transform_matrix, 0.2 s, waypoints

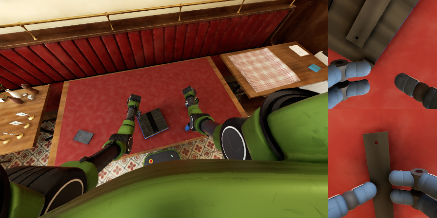R 513 -383 787, 0 0 -100, 57 82 0, 14, tips 0 -15 129, 12 16 131, -12 16 131. L 506 146 824, 0 -1 -100, -64 77 -1, 26, tips 0 22 130, 12 -21 130, -12 -21 130. Base. Camera 96 -15 1737, 43 -10 -90, -23 -97 0
right matrix: -0.824 0.566 0.004 0.513 0.566 0.824 -0.003 -0.383 -0.004 0.000 -1.000 0.787; gripper: 0.014; thumb: 0.000 -0.015 0.129; index: 0.012 0.016 0.131; middle: -0.012 0.016 0.131
left matrix: -0.766 -0.643 0.005 0.506 -0.643 0.766 -0.010 0.146 0.003 -0.010 -1.000 0.824; gripper: 0.026; thumb: 0.000 0.022 0.130; index: 0.012 -0.021 0.130; middle: -0.012 -0.021 0.130
base: 0.000 0.000 0.000

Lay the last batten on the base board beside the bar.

right matrix: -0.775 0.632 0.002 0.513 0.632 0.775 -0.002 -0.373 -0.003 0.000 -1.000 0.793; gripper: 0.000; thumb: 0.000 -0.006 0.123; index: 0.012 0.009 0.128; middle: -0.012 0.009 0.127
left matrix: -0.766 -0.643 0.004 0.506 -0.643 0.766 -0.010 0.147 0.003 -0.010 -1.000 0.824; thumb: 0.000 0.022 0.129
